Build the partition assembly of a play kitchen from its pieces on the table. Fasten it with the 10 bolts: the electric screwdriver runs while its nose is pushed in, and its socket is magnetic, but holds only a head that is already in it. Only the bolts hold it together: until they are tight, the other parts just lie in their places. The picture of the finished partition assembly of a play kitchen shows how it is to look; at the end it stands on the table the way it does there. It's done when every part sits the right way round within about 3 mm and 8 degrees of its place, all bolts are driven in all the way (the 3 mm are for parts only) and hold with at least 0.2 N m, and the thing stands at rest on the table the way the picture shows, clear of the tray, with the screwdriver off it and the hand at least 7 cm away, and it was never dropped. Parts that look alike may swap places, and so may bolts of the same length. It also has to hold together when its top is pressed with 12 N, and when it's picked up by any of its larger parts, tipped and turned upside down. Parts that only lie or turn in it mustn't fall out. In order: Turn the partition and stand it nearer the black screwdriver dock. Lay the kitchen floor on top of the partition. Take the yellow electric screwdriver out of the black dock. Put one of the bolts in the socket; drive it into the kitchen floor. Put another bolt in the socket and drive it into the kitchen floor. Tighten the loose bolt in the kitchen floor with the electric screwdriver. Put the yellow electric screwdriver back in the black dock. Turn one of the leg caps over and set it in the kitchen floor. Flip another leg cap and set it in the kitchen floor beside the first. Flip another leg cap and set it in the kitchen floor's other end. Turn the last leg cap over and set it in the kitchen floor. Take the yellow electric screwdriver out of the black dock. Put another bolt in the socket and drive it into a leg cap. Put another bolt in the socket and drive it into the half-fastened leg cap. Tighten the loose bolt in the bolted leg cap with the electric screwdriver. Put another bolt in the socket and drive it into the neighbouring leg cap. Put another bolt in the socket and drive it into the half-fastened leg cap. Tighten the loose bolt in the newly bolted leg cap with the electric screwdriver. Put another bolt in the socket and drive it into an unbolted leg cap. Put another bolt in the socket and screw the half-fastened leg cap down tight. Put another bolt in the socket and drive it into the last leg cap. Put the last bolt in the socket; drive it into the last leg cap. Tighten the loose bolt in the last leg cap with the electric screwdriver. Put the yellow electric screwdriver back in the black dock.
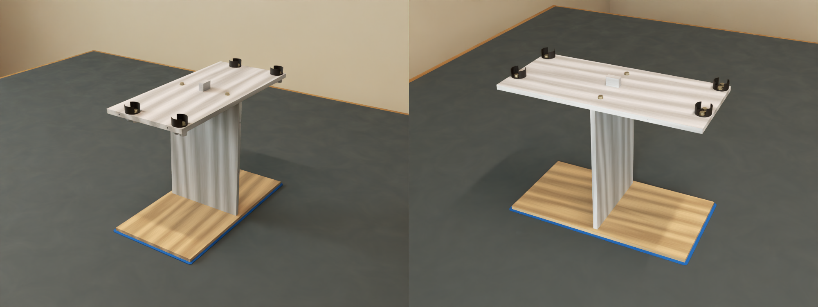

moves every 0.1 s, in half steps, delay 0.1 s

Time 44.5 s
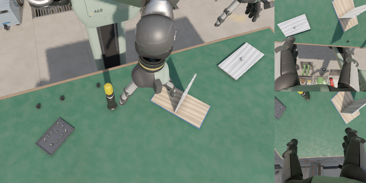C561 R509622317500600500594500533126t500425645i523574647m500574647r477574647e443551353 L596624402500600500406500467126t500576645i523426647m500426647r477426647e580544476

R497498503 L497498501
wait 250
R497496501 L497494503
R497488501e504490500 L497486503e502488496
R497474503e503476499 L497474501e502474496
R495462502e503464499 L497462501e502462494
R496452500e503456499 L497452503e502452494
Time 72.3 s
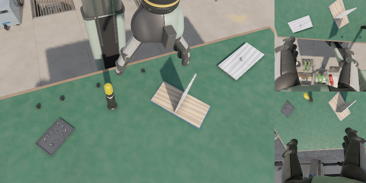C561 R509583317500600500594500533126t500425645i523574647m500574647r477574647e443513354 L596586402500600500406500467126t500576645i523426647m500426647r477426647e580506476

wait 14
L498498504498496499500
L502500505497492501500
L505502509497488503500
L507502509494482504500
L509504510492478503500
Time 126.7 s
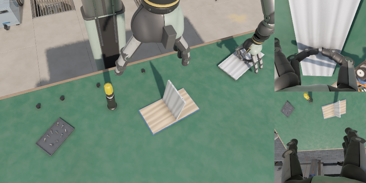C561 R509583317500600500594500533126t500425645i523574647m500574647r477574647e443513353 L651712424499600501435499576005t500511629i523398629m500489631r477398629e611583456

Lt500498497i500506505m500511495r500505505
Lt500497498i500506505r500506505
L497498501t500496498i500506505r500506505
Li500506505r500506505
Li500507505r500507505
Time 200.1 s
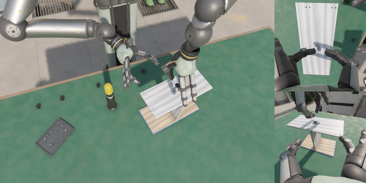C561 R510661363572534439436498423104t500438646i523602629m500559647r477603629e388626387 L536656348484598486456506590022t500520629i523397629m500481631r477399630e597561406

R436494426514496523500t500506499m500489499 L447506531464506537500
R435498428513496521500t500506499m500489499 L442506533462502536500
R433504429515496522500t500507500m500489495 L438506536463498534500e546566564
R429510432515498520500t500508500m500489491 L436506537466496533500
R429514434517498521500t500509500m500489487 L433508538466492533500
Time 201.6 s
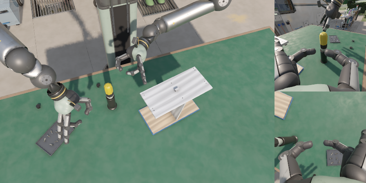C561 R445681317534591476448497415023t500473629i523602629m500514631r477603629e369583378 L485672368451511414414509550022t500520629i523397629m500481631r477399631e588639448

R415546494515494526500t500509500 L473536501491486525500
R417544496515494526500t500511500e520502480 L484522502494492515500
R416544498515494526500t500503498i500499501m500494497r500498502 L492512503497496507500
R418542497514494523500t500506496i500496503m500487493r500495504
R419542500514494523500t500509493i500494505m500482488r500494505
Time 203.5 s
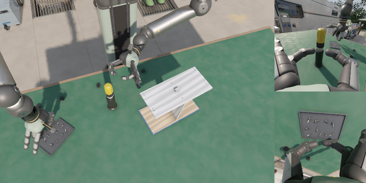C561 R407701316500600499457499410009t500486629i523602629m500512631r477603629e378588370 L481678368456501410410500544029t500524632i523400631m500478634r477402633e577646452

Lt500544510i500524513m500457509r500518510
Lt500535502m500471502r500510505
Lt500520498i500509504r500502500
Lt500510498m500491499
Lr500496497
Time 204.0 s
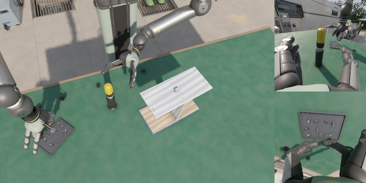C561 R407701316500600499457499410009t500486629i523602629m500512631r477603629e378588370 L481678368456501410410500544124t500573646i523425646m500431647r477427649e577646452

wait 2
Lr500495497
Lr500495497
Lr500495497
Lr500495497
Lr500495497
Lr500495497
Lr500495497
Lr500495497
Lr500495497
Lr500495497
Lr500495497
Lr500495497
Lr500495497
Lr500495497
Lr500495497
Lr500495497
Lr500495497
Lr500495497
Lr500495497
Lr500495497
Lr500495497
Lr500495497
Lr500495497
Lr500495497
Lt500499500i500502500m500501500r500498497
L498498495t500496500i500505500m500504500r500502497
L493498486t500492500i500508500m500508500r500506497
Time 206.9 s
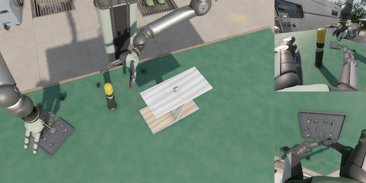C561 R407701316500600499457499410009t500486629i523602629m500512631r477603629e378588370 L481678368457501410410500543126t500575645i523426646m500426647r477428649e577646452

L487500475498498499500t500490500i500510500m500510500r500508498e477502479
L480500465498496499500t500490500i500511500m500511500r500508499
L476500459500496500500t500491499i500511500m500510499r500509499
L478500460500496500500t500493499i500511500m500511499r500510499
L484498467t500494499i500511500m500511499r500510499
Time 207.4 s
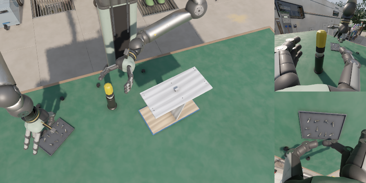C561 R407701316500600499457499410009t500486629i523602629m500512631r477603629e378588370 L477678360458500409409500542104t500563646i523441647m500441647r477440647e570647447

L487498475t500494500i500512500m500511500r500511500
L491498481t500493500i500512500m500511500r500511500
L494498489t500492500i500512500m500511501r500512501
Lt500490500i500512500m500512500r500512500
Lt500490500i500505500m500505500r500505500
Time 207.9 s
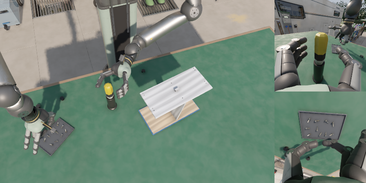C561 R407701316500600499457499410009t500486629i523602629m500512631r477603629e378588370 L473678352459500409409500541080t500554645i523458647m500457646r477456646e565648444

L501498503t500490500i500505500m500505500r500505500
Lt500490500m500503500r500504500
Lt500490500
Lt500499500i500502500r500502500
Lt500496500i500503500m500504500r500504500
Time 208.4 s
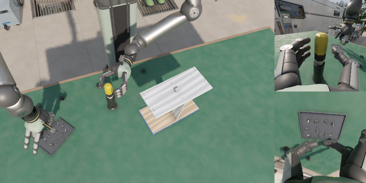C561 R407701316500600499457499410009t500486629i523602629m500512631r477603629e378588370 L473678352459500409409500541057t500540645i523466647m500465647r477465647e565648444

Lt500493498i500505499m500505499r500505499
Lm500505499
Lt500492499
Lt500501501i500496501m500497501r500497501
Lt500502501m500496501r500496501
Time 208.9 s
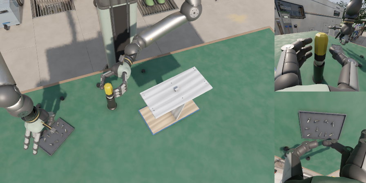C561 R407701316500600499457499410009t500486629i523602629m500512631r477603629e378588370 L473678352459500409409500541045t500533644i523470646m500470646r477470646e565648444

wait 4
Lt500498500i500503500m500503500r500503500
Lt500495500i500505500m500505500r500505500
Li500505500m500505500r500505500
Lt500495500i500506500m500505500r500505500
Lt500495500i500506500m500505500r500505500
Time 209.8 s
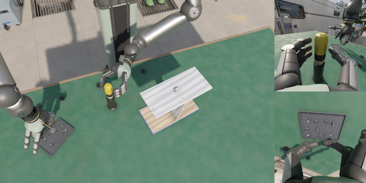C561 R407701316500600499457499410009t500486629i523602629m500512631r477603629e378588370 L473678352459500409409500541045t500532645i523470647m500470647r477470647e565648444

Lt500495500i500506500m500505500r500505500
Lt500495500i500506500m500505500r500505500
Lt500495500i500506500m500505500r500505500
Lt500495500i500506500m500505500r500505500
Lt500501500i500501499m500505500r500505500
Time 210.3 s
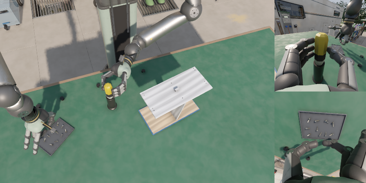C561 R407701316500600499457499410009t500486629i523602629m500512631r477603629e378588370 L473678352459500409409500541032t500526645i523477647m500477647r477477647e565648444

Lt500498499i500502499m500501499r500501499
Lt500487496i500507498m500505498r500506498
Lt500477492i500512497m500510497r500510497
Lt500474490i500514496m500513496r500513496
Li500514495
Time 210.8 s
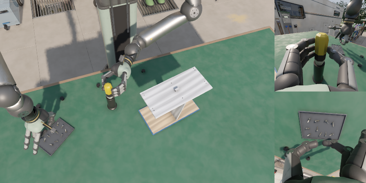C561 R407701316500600499457499410009t500486629i523602629m500512631r477603629e378588370 L473678352459500409409500541028t500524645i523479647m500479646r477479647e565648444

Li500515495m500514496r500514496
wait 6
L501496503
L501488503e504494491
L501474503
L502452501r500514495
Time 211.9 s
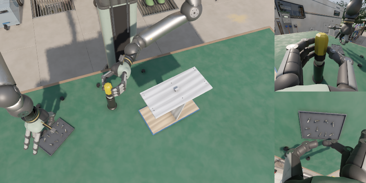C561 R407701316500600499457499410009t500486629i523602629m500512631r477603629e378588370 L473678352459500409409500541027t500524645i523479647m500479647r477479647e565647443

L504434502
L503420503e526484481
L500414504
L501422503
L501434503e514488484
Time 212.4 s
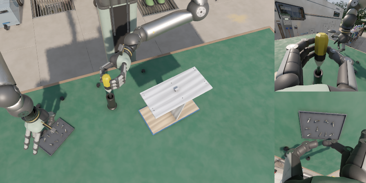C561 R407701316500600499457499410009t500486629i523602629m500512631r477603629e378588370 L473660353459500409409500541027t500524645i523479647m500479647r477479647e572644440

L501452503
L501470503
L502484501
hold
Lm500514495
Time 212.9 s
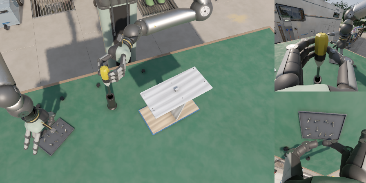C561 R407701316500600499457499410009t500486629i523602629m500512631r477603629e378588370 L473649352459500409409500541027t500524645i523479647m500479647r477479647e574642438

hold
hold
hold
hold
hold
hold
hold
hold
hold
hold
hold
hold
hold
hold
hold
hold
hold
hold
hold
hold
hold
hold
hold
hold
hold
hold
hold
hold
hold
hold
hold
hold
hold
hold
hold
hold
hold
hold
hold
hold
hold
hold
hold
hold
hold
hold
hold
hold
hold
Li500514496
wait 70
R500498500
R501502494499496502500 L498496499502506501500
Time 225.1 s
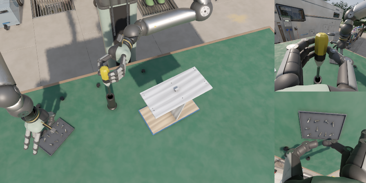C561 R407701316500600499457499410009t500486629i523602629m500512631r477603629e378588370 L473649352459500409409500541027t500524645i523479647m500479647r477479647e574642438

R502506486497490501500 L494494493505514502500
R505510469497484501500 L493492486510526502500
R507516459497480503500e542510473 L489490480514536502500e560436452
R506520457495480502500 L487494475519544502500
R503522462495482502500 L486498472521548503500r500514495
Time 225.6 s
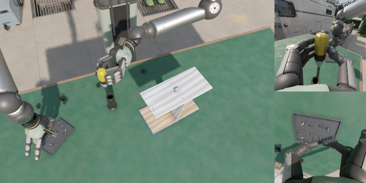C561 R407704309499600498467498406009t500486629i523602629m500512631r477603629e384590366 L470649349444506418417496556027t500524645i523479647m500479647r477479647e583634432

R501522477497486501500 L488500477519540502500i500514495
R501516487497492501500 L489502484515530500500
R501508498 L493504495509518500500
R501502503 L497502501503510499500
L501500503500504500500
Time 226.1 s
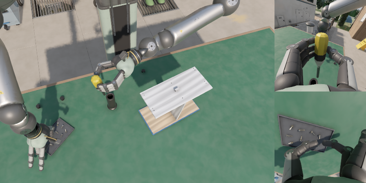C561 R408710302498600495478495403009t500486629i523602629m500512631r477603629e391593363 L467650344421515441439485578027t500524645i523479647m500479647r477479647e590621422

hold
hold
hold
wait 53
R501502503
R501512503
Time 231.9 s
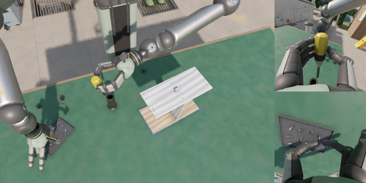C561 R408710302498600495478495403009t500486629i523602629m500512631r477603629e391593363 L467651344420516442440485579027t500524645i523479647m500479647r477479647e590620421

R498520504
R498518504
R501512503
R503506503
hold
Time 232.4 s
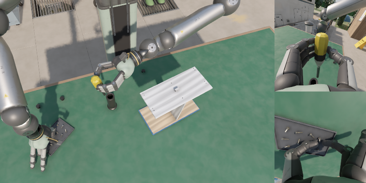C561 R408714302498600495478495403009t500486629i523602629m500512631r477603629e394596363 L467651344420516442440485579027t500524645i523479647m500479647r477479647e590620421

hold
R501498503
hold
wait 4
R500500504
R500504504
